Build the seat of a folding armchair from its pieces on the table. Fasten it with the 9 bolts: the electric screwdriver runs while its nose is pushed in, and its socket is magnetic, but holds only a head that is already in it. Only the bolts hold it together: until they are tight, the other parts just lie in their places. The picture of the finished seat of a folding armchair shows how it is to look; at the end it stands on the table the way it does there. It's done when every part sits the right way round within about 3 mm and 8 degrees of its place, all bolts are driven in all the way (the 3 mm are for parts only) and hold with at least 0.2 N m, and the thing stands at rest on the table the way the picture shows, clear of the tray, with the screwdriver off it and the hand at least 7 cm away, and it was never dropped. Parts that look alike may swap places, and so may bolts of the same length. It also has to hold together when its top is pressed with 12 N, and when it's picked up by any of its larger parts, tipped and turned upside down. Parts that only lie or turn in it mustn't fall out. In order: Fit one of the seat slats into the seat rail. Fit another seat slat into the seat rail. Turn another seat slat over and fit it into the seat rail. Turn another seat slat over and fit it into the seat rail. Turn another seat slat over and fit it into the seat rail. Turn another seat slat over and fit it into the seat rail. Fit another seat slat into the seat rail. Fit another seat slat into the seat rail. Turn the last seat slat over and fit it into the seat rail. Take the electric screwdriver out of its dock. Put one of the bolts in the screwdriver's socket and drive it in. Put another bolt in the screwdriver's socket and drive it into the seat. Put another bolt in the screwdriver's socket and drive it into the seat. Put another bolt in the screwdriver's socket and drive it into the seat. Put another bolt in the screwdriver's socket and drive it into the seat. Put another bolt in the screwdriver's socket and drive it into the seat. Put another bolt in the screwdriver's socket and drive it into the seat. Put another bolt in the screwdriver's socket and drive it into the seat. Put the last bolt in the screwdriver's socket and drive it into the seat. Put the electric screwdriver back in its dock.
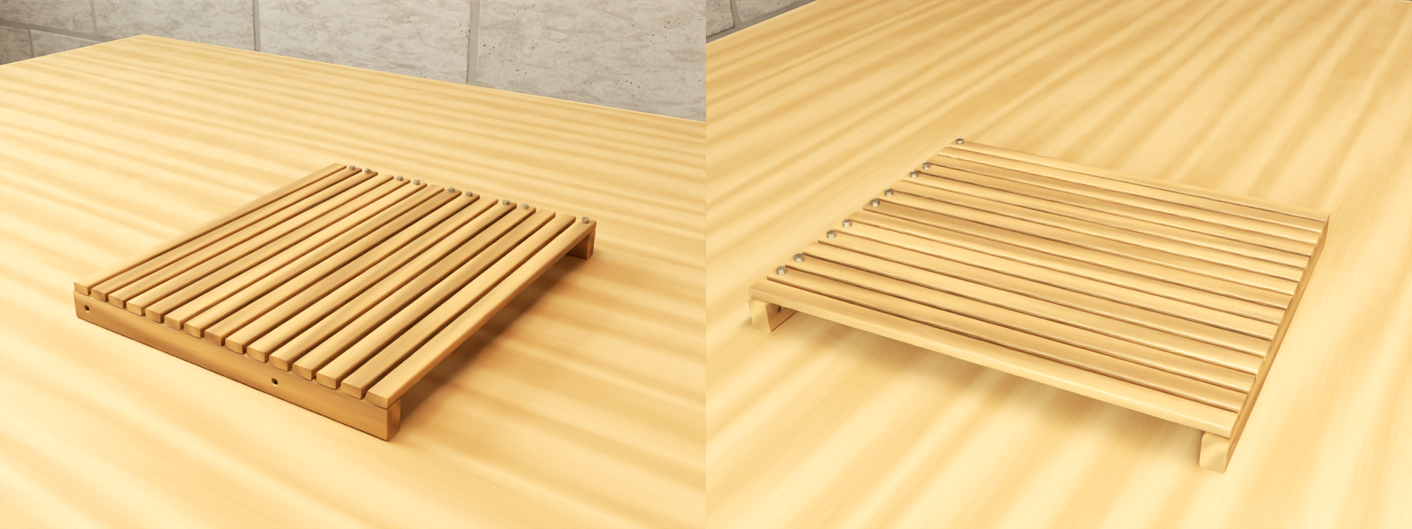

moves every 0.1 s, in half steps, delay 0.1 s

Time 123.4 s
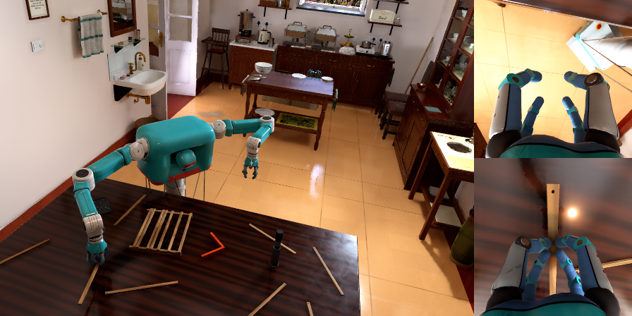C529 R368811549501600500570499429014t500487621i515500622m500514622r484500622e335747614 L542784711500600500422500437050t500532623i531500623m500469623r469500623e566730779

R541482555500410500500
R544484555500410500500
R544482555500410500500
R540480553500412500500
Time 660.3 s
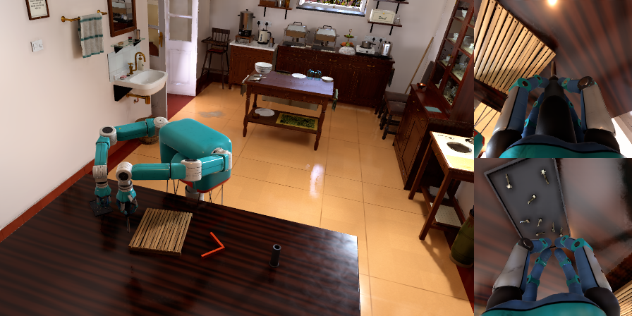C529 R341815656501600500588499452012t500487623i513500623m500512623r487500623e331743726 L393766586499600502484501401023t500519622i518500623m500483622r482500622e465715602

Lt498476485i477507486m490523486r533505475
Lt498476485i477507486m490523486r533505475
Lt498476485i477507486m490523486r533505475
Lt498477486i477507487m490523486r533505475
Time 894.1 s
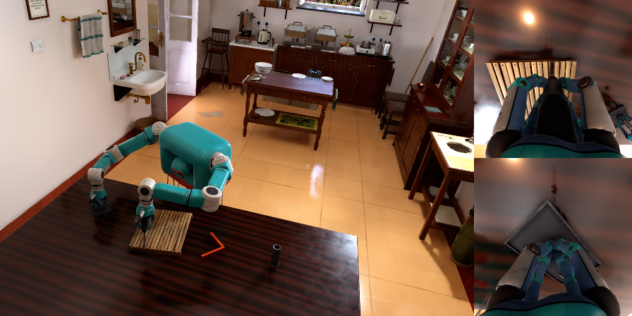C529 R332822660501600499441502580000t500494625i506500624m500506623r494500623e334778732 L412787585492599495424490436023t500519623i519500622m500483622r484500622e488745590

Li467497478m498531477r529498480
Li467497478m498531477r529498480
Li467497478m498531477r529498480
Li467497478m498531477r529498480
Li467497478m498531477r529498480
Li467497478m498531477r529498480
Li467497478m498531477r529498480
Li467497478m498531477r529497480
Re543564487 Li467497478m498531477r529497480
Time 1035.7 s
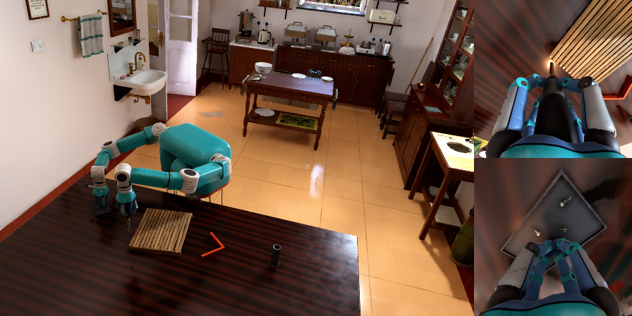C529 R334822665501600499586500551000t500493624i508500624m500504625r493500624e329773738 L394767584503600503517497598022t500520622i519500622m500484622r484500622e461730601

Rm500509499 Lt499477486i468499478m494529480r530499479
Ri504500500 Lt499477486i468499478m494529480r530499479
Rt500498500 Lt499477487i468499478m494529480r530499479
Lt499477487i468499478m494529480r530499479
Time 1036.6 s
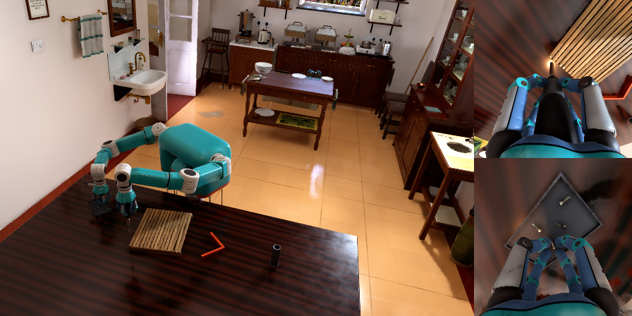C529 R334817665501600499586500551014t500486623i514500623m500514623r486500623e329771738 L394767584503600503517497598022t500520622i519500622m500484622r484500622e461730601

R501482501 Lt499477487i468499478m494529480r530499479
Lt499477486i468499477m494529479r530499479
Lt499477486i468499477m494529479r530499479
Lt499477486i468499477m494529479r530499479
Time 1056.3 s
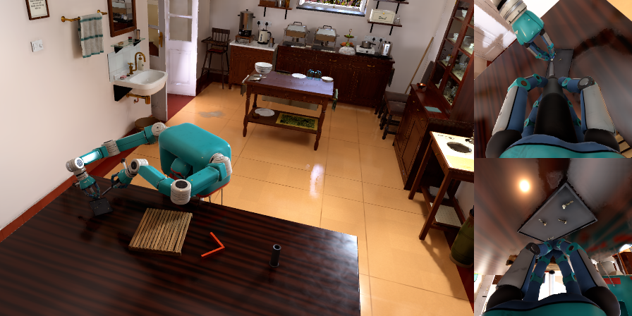C529 R326810666549586487576465554000t500494624i507500624m500505624r494500624e328772740 L359780657434572520515487598022t500520622i519500622m500484622r484500622e453748604

L478520512t499477487m495527482
L478520512t499477487m495527482
L486512508t499477487m495527482
Lt499477487m495527482r530501479
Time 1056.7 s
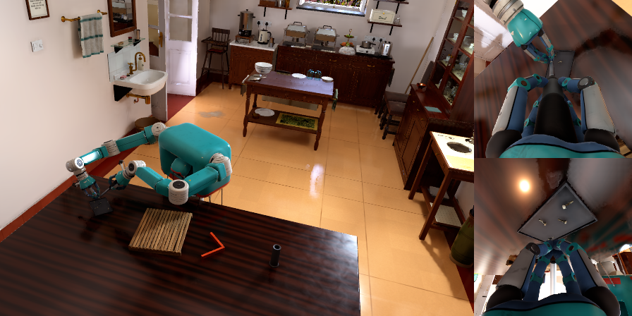C529 R326810666549586487576465554000t500494624i507500624m500505624r494500624e328772740 L355785659434572520515487598022t500520622i519500622m500484622r484500622e449750607

Lt499477487m495527482r530501479
Lt499477487m495527482r530501479
Lt499477487m495527482r530501479
Lt499477487m495527482r530501479
Lt499477487i467501476m495527482r530501479
Lt499477487i467501476m495527482r530501479
Lt499477487i467501476m495527482r530501479
Lt499477487i467501476m495527482r530501479
Lt499477487i467501476m495527482r530501479
Lt499477487i467501476m495527482r530501479
Lt499477487i467501476m495527482r530501479
Lt499477487i467501476m495527482r530501479
Lt499477487i467501476m495527482r530501479
Lt499477487i467501476m495527482r530501479
Lt499477487i467501476m495527482r530501479
Lt499477487i467501476m495527482r530501479
Lt499477487i467501476m495527482r530501479
Lt499477487i467501476m495527482r530501479
Lt499477487i467501476m495527482r530501479
Lt499477487i467501476m495527482r530501479
Lt499477487i467501476m495527482r530501479
Lt499477487i467501476m495527482r530501479
L501496501t499477487i467501476m495527482r530501479
L499498501t499477487i467501476m495527482r530501479
L497500500t499477487i467501476m495527482r530501479
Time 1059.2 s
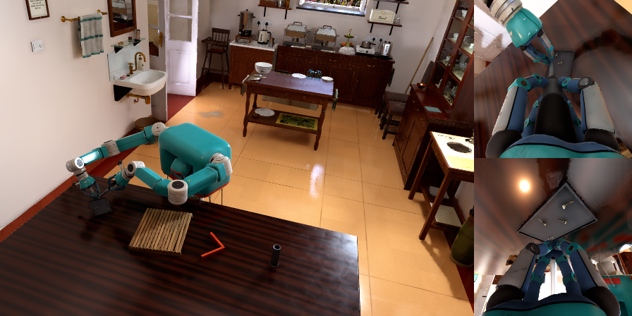C529 R326810666549586487576465554000t500494624i507500624m500505624r494500624e328772740 L354785659434572520515487598022t500520622i519500622m500484622r484500622e449751608

L499502501t499477487i467501476m495527482r530501479
Lt499477487i467501476m495527482r530501479
Lt499477487i467501476m495527482r530501479
L500496500t499477487i467501476m495527482r530501479
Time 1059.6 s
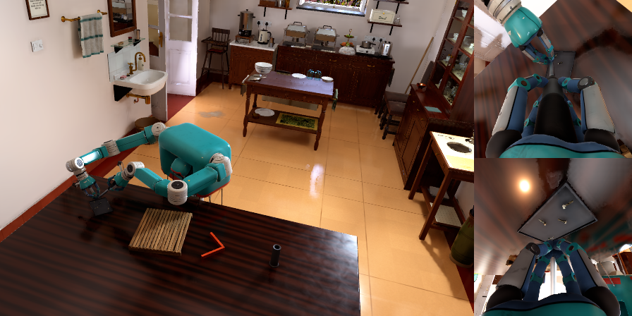C529 R326810666549586487576465554000t500494624i507500624m500505624r494500624e328772740 L353786659434572520515487598022t500520622i519500622m500484622r484500622e448751608

Lt499477487i467501476m495527482r530501479
Lt499477487i467501476m495527482r530501479
Lt499477487i467501476m495527482r530501479
Lt499477487i467501476m495527482r530501479
Lt499477487i467501476m495527482r530501479
L503498503t499477487i467501476m495527482r530501479
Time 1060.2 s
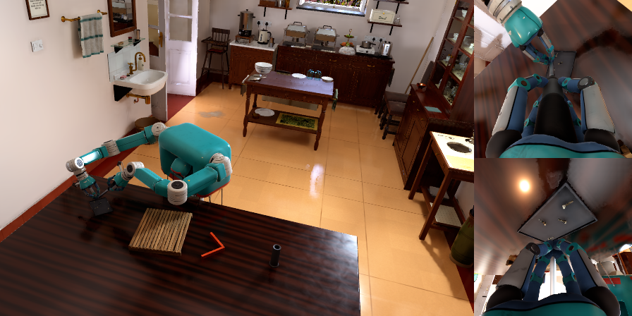C529 R326810666549586487576465554000t500494624i507500624m500505624r494500624e328772740 L353786659434572520515487598022t500520622i519500622m500484622r484500622e448752608

L503496503t499477487i467501476m495527482r530501479
Lt499477487i467501476m495527482r530501479
L500494500t499477487i467501476m495527482r530501479
Lt499477487i467501476m495527482r530501479
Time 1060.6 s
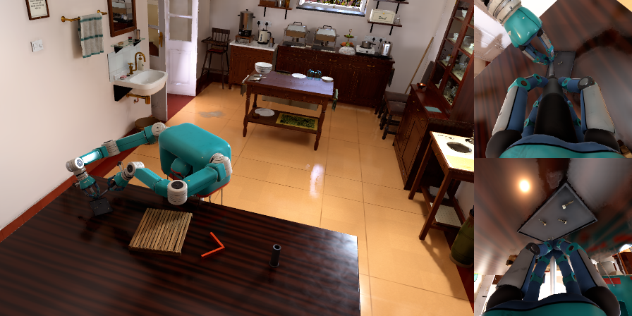C529 R326810666549586487576465554000t500494624i507500624m500505624r494500624e328772740 L353786659434572520515487598022t500520622i519500622m500484622r484500622e448752608

L500496500t499477487i467501476m495527482r530501479
Lt499477487i467501476m495527482r530501479
Lt499477487i467501476m495527482r530501479
L504496502t499477487i467501476m495527482r530501479
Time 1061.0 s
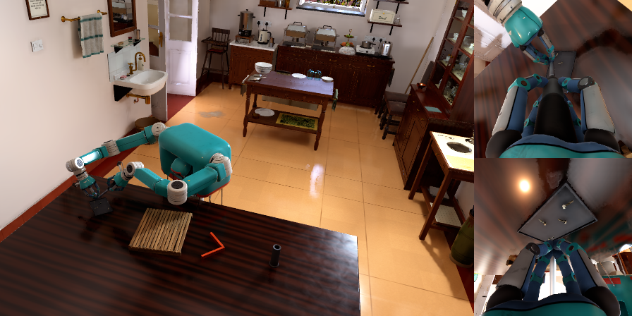C529 R326810666549586487576465554000t500494624i507500624m500505624r494500624e328772740 L353786659434572520515487598022t500520622i519500622m500484622r484500622e448752608

L504498502t499477487i467501476m495527482r530501479
Lt499477487i467501476m495527482r530501479
Lt499477487i467501476m495527482r530501479
L500496503t499477487i467501476m495527482r530501479
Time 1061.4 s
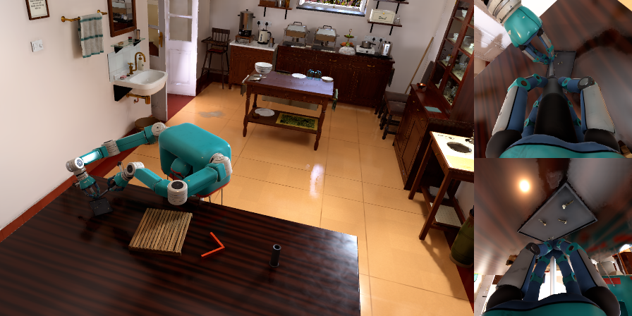C529 R326810666549586487576465554000t500494624i507500624m500505624r494500624e328772740 L353787659434572520515487598022t500520622i519500622m500484622r484500622e448752608

Lt499477487i467501476m495527482r530501479
L501494501t499477487i467501476m495527482r530501479
Lt499477487i467501476m495527482r530501479
Lt499477487i467501476m495527482r530501479
L501496501t499477487i467501476m495527482r530501479
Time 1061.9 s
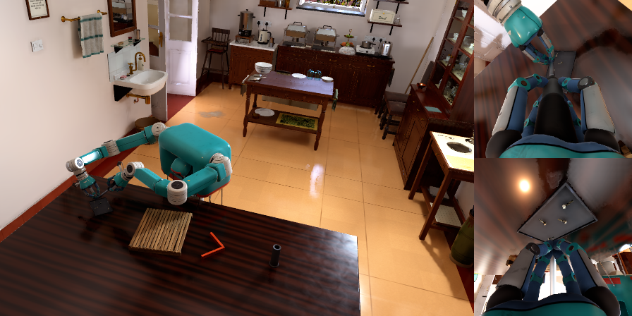C529 R326810666549586487576465554000t500494624i507500624m500505624r494500624e328772740 L353787659434572520515487598022t500520622i519500622m500484622r484500622e448752608

L501498501t499477487i467501476m495527482r530501479
Lt499477487i467501476m495527482r530501479
L503498503t499477487i467501476m495527482r530501479
Lt499477487i467501476m495527482r530501479
L501496501t499477487i467501476m495527482r530501479
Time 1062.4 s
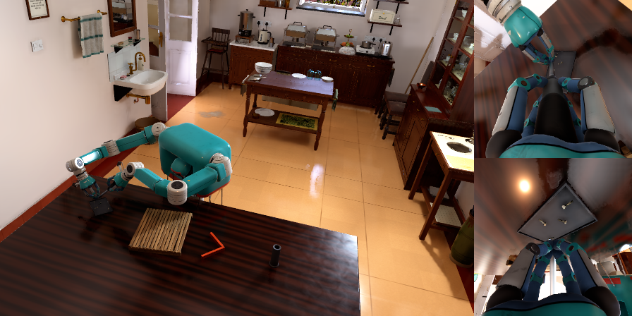C529 R326810666549586487576465554000t500494624i507500624m500505624r494500624e328772740 L353787659434572520515487598022t500520622i519500622m500484622r484500622e448752608

Lt499477487i467501476m495527482r530501479
L500496503t499477487i467501476m495527482r530501479
Lt499477487i467501476m495527482r530501479
L500498503t499477487i467501476m495527482r530501479
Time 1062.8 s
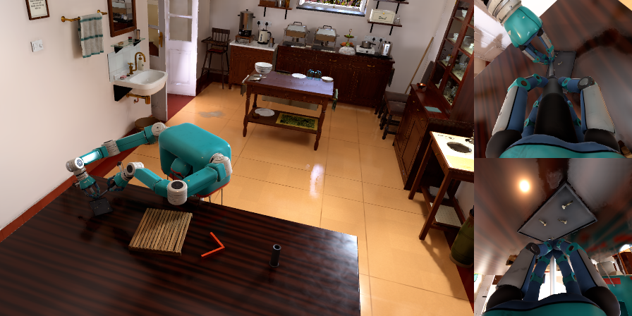C529 R326810666549586487576465554000t500494624i507500624m500505624r494500624e328772740 L353787659434572520515487598022t500520622i519500622m500484622r484500622e448752609

Lt499477487i467501476m495527482r530501479
Lt499477487i467501476m495527482r530501479
Lt499477487i467501476m495527482r530501479
Lt499477487i467501476m495527482r530501479
Lt499477487i467501476m495527482r530501479
Lt499477487i467501476m495527482r530501479
Rt500513492i482500489m500483489r517500489 Lt499477487i467501476m495527482r530501479
Rt500511494i485500491m500486492r514500492 Lt499477487i467501476m495527482r530501479
Rt500510495i487500493m500488493r512500493 Lt499477487i467501476m495527482r530501479
R499500501t500509495i488500493m500489494r511500494 Lt499477487i467501476m495527482r530501479
R493506504t500509496i489500494m500490495r510500495 Lt499477487i467501476m495527482r530501479
R484514507t500508496i490500495m500491495r509500495 Lt499477487i467501476m495527482r530501479
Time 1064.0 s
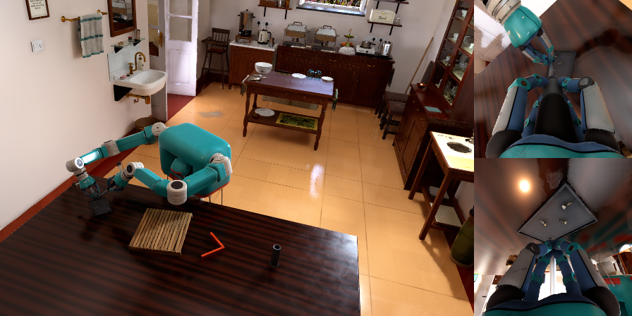C529 R326810666549586487576465554000t500494624i507500624m500505624r494500624e328772740 L353787659434572519515487598022t500520622i519500622m500484622r484500622e448752609

R480518508m500491495r509500495 Lt499477487i467501476m495527482r530501479
R480520508t500507496i491500495m500492496r508500496 Lt499477487i467501476m495527482r530501479
R480520508 Lt499477487i467501476m495527482r530501479
R486514505 Lt499477487i467501476m495527482r530501479
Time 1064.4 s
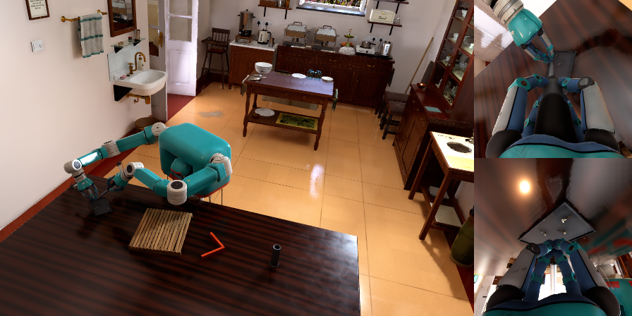C529 R322814667549586487576465554000t500494625i507500625m500505624r494500624e329772739 L353787659434572520515487598022t500520622i519500622m500484622r484500622e448752609

Lt499477487i467501476m495527482r530501479
Lt499477487i467501476m495527482r530501479
Lt499477487i467501476m495527482r530501479
Lt499477487i467501476m495527482r530501479
Lt499477487i467501476m495527482r530501479
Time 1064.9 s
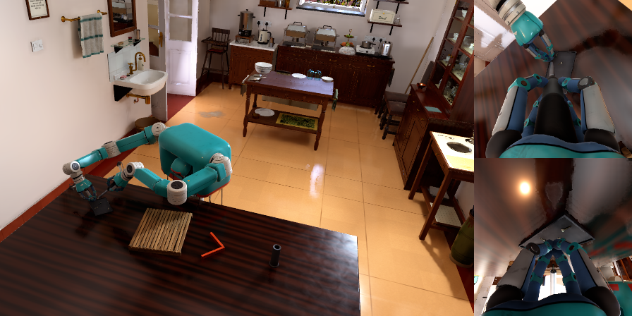C529 R320816668549586487576465554000t500494625i508500625m500505624r494500624e329773739 L353787659434572520515487598022t500520622i519500622m500484622r484500622e448752609

Ri491500496 Lt499477487i467501476m495527482r530501479
Lt499477487i467501476m495527482r530501479
Lt499477487i467501476m495527482r530501479
Rm500493496 Lt499477487i467501476m495527482r530501479
Ri491500495 Lt499477487i467501476m495527482r530501479
Lt499477487i467501476m495527482r530501479
Lt499477487i467501476m495527482r530501479
Lt499477487i467501476m495527482r530501479
Lt499477487i467501476m495527482r530501479
Lt499477487i467501476m495527482r530501479
Lt499477487i467501476m495527482r530501479
Lt499477487i467501476m495527482r530501479
Lt499477487i467501476m495527482r530501479
Lt499477487i467501476m495527482r530501479
Lt499477487i467501476m495527482r530501479
Lt499477487i467501476m495527482r530501479
Lt499477487i467501476m495527482r530501479
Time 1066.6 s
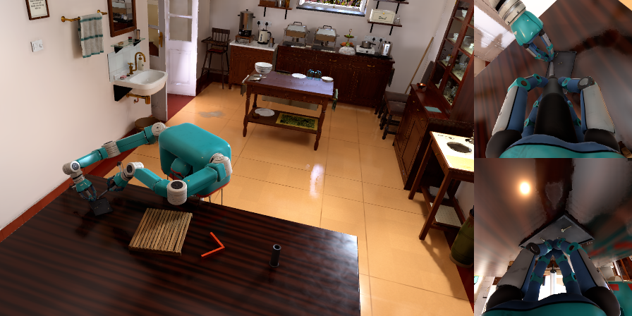C529 R320816668549586487576465554000t500494625i508500625m500506624r494500624e329773739 L353787659434572520515487598022t500520622i519500622m500484622r484500622e448752609

Lt499477487i467501476m495527482r530501479
Lt499477487i467501476m495527482r530501479
Lt499477487i467501476m495527482r530501479
Lt499477487i467501476m495527482r530501479
Lt499477487i467501476m495527482r530501479
Lt499477487i467501476m495527482r530501479
Lt499477487i467501476m495527482r530501479
Lt499477487i467501476m495527482r530501479
Lt499477487i467501476m495527482r530501479
Lt499477487i467501476m495527482r530501479
Lt499477487i467501476m495527482r530501479
Lt499477487i467501476m495527482r530501479
Lt499477487i467501476m495527482r530501479
Lt499477487i467501476m495527482r530501479
Lt499477487i467501476m495527482r530501479
Lt499477487i467501476m495527482r530501479
Lt499477487i467501476m495527482r530501479
Lt499477487i467501476m495527482r530501479
Lt499477487i467501476m495527482r530501479
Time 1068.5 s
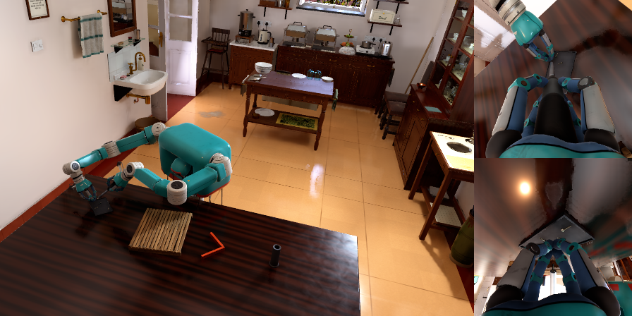C529 R320816668549586487576465554000t500494625i508500625m500506624r494500624e329773739 L353787659434572520515487598022t500520622i519500622m500484622r484500622e448752609

Lt499477487i467501476m495527482r530501479
Lt499477487i467501476m495527482r530501479
Lt499477487i467501476m495527482r530501479
Lt499477487i467501476m495527482r530501479
Lt499477487i467501476m495527482r530501479
Lt499477487i467501476m495527482r530501479
Lt499477487i467501476m495527482r530501479
Lt499477487i467501476m495527482r530501479
Lt499477487i467501476m495527482r530501479
Lt499477487i467501476m495527482r530501479
Lt499477487i467501476m495527482r530501479
Lt499477487i467501476m495527482r530501479
Lt499477487i467501476m495527482r530501479
Lt499477487i467501476m495527482r530501479
Lt499477487i467501476m495527482r530501479
Lt499477487i467501476m495527482r530501479
Lt499477487i467501476m495527482r530501479
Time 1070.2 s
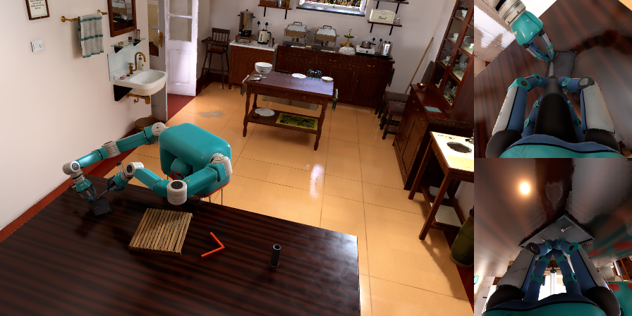C529 R320816668549586487576465554000t500494625i508500625m500506624r494500624e329773739 L353787659434572520515487598022t500520622i519500622m500484622r484500622e448752609

Lt499477487i467501476m495527482r530501479
Lt499477487i467501476m495527482r530501479
Lt499477487i467501476m495527482r530501479
Lt499477487i467501476m495527482r530501479
Lt499477487i467501476m495527482r530501479
Lt499477487i467501476m495527482r530501479
Lt499477487i467501476m495527482r530501479
Lt499477487i467501476m495527482r530501479
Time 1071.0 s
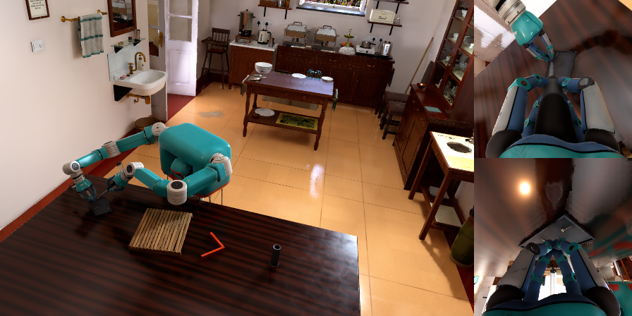C529 R320816668549586487576465554000t500494625i508500625m500506624r494500624e329773739 L353787659434572520515487598022t500520622i519500622m500484622r484500622e448752609

Lt499477487i467501476m495527482r530501479
Lt499477487i467501476m495527482r530502479
Lt499477487i467501476m495527482r530502479
Lt499477487i467501476m495527482r530502479
Lt499477487i467501476m495527482r530502479
Lt499477487i467501476m495527482r530502479
Lt499477487i467501476m495527482r530502479
Lt499477487i467501476m495527482r530502478
Lt499477487i467501476m495527482r530502478
R503496500500498503500i492500496r507500496 L506494497503498497500t499477487i467502476m495527482r530502479
R507496499498492510500t500503498i496500497m500497498r503500498 L517492484509490492500t499477487i467502476m495527482r530502479
R513494496495484518500t500497498i502500498m500504498r497500498 L532490467516478488500t499477487i467502476m495527482r530502479
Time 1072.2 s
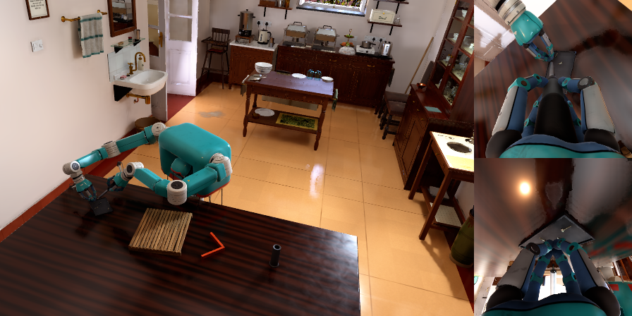C529 R320816668548587487576466555000t500494625i508500625m500506624r494500624e329772739 L353787659434573520514486598022t500520622i519500622m500484622r484500622e448752609

R523492492494472528500t500494499i505500499m500507499r494500499 L548490452523466481500t499477487i467502476m495527482r530502478
R529492489493464537500t500495499i504500499 L558488439529456473500t499477487i467502476m495527482r530502478
R531490490496460540500 L564490431532450470500t499477487i467502476m495527482r530502479
R531490490499460540500 L566488430531448471500t499477487i467502476m495527482r530502479
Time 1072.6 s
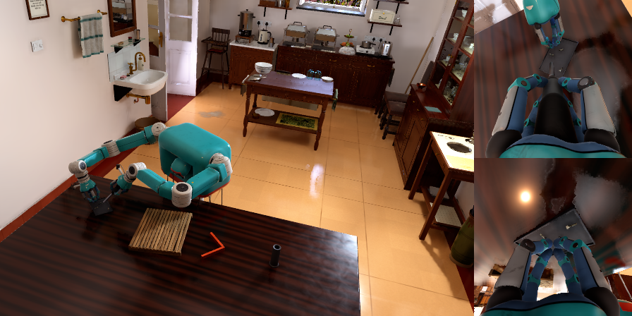C529 R323816666536593490571480567007t500489623i511500623m500510623r490500623e328772740 L361786651439577518493472596022t500520622i519500622m500484622r484500622e455751603

R530490488502460537500 L564486428528446471500t499477487i467502476m495527482r530502479
R527492491502462531500 L564486428525444471500t499477487i467502476m495527482r530502478
R520494492504472524500 L567488428523444472500t499477487i467502475m495527482r530502478e553478475
R513494496504482516500 L570488428522444474500t499477487i467502476m495527482r530502479
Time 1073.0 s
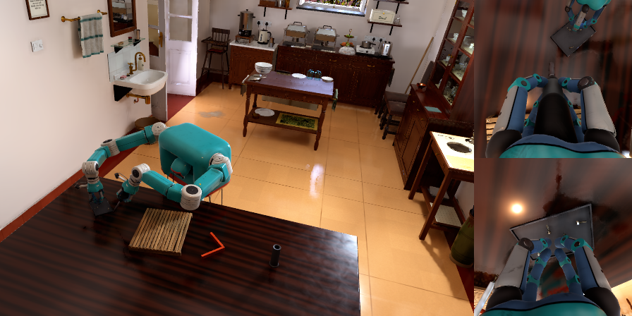C529 R330815664507600497548499588012t500488623i512500623m500513623r487500623e328769737 L377784633452587514445458572022t500519622i519500622m500484622r484500622e467749596

R507494499 L570488428519442474500t499477487i467502476m495527482r530502479
L567486431516440474500t499477487i467502476m495527482r530502479
L564488431515440475500t499477487i467502476m495527482r530502479
L564488431513440476500t499477487i467502476m495527482r530502479
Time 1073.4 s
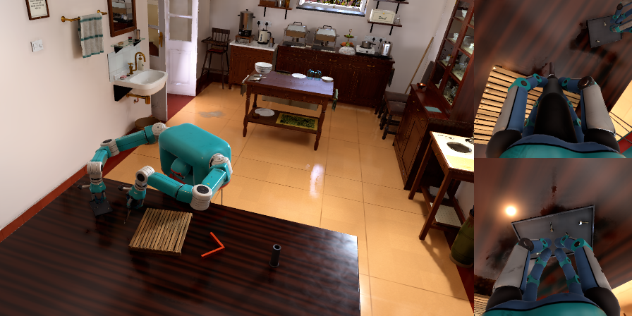C529 R331814663500600499541501591012t500488623i513500623m500513623r487500623e329768736 L390783619464593510416463540022t500519622i519500622m500484622r485500622e479744592

L566488430511438476500t499477487i467502476m495527482r530502479
L567486431509438478500t499477487i467502476m495527482r530502479
L567486431506438478500t499477487i467502476m495527482r530502479
L568488433505438479500t499477487i467502476m495527482r530502479
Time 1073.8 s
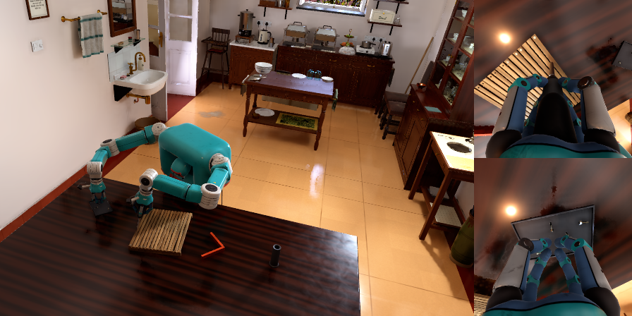C529 R331814663501600499541501591012t500488623i513500623m500513623r487500623e329768736 L406781602479598505403479488022t500519622i519500622m500484622r485500622e488740590

L565488435503438480500t499477487i467502476m495527482r530502479
L560488441500444483500t499477487i467502475m495527482r530502479
L544490453498460486500t499477487i467502475m495527482r530502479
L528492471499474490500t499477487i467502475m495527482r530502479
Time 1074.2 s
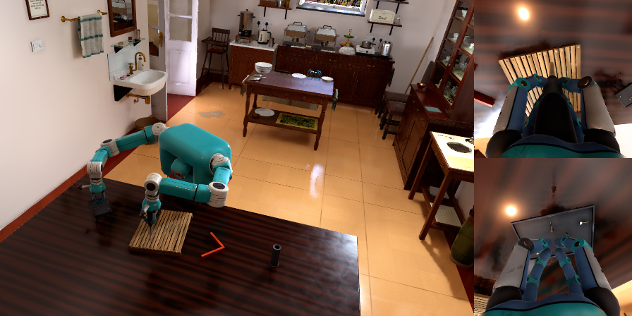C529 R331814663501600499541501591012t500488623i513500623m500513623r487500623e329768736 L420779587492600501417494445022t500519622i519500622m500484622r485500622e496737590

L513494488499488496500t499477487i467502475m495527482r529502479
Lt499477487i467502475m495527482r529502479
Lt499477487i467502475m495527482r529502479
Lt499477487i467502475m495527482r529502479
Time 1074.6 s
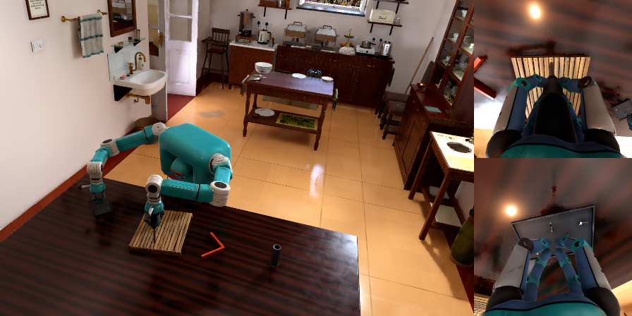C529 R331814663501600499541501591012t500488623i513500623m500513623r487500623e329768736 L424779583496600500424497436022t500519622i519500622m500484622r485500622e498736590

Lt499477487i467502475m495527482r529502479
Lt499477487i467502475m495527482r529502479
Lt499477487i467502475m495527482r529502479
Lt499477487i467502475m495527482r529502479
Lt499477487i467502475m495527482r529502479
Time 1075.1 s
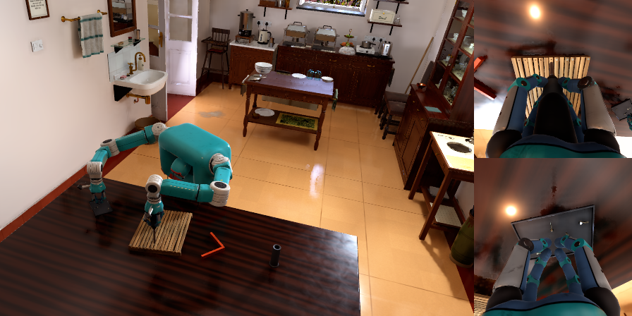C529 R331814663501600499541501591012t500488623i513500623m500513623r487500623e329768736 L424779583496600500423497436022t500519622i519500622m500484622r485500622e498736590

Lt499477487i467502475m495527482r529502479
Lt499477487i467502475m495526482r529502479
Lt499477487i467502475m495526482r529502479
Lt499477487i467502475m495527482r529502479
Lt499477487i467502475m495526482r529502479
Lt499477487i467502475m495526482r529502479
Lt499477487i467502475m495526482r529502479
Lt499477487i467502475m495526482r529502479
Lt499477487i467502475m495526482r529502479
Lt499477487i467502475m495526482r529502479
Lt499477487i467502475m495526482r529502479
Lt499477487i467502475m495526482r529502479
